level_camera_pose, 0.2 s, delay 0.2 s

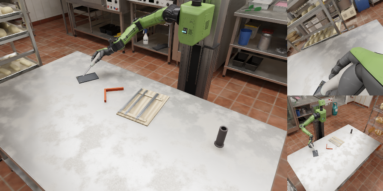R -368 738 1440, -52 49 -71, -74 16 65, 21, tips 16 21 124, 24 57 125, 6 58 125, -11 43 56. Base. Camera 845, 0 59 81, 100 0 0
R408684610448549429426516565021t500500500i500500500m500500500r500500500 B500500500

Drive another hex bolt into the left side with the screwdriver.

R408690610448548429426516565007t502520495i498492497m500493497r500500499
